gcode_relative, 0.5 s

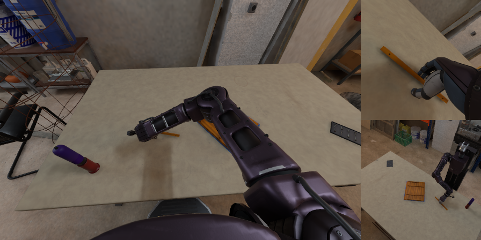R 474 90 20, 1 0 -100, 96 -27 1, 36, tips 12 16 104, 18 64 106, 4 64 105, -10 64 102, -23 65 92. Base. Head -4 53. Camera 125 -6 582, 61 -5 -79, -8 -100 0

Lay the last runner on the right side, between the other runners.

G91 G1 X11.4 Y-2.6 Z-1.2 A0.0 B0.0 C0.0 S28.3
M100 (thumb) 0.9 6.6 -1.0
M100 (index) 0.1 -5.5 -1.2
M100 (middle) 0.1 -1.5 -0.5
M100 (ring) 0.0 -5.5 0.0
M100 (little) -0.1 -6.0 0.0
